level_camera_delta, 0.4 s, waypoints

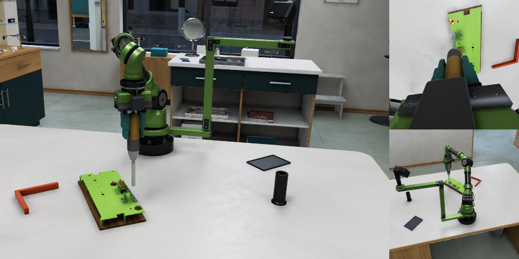R -159 377 1117, 0 100 0, -91 0 -43, 35. Camera 612, 1 31 95, 100 -4 0

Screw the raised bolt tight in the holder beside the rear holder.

R499509505500500500465
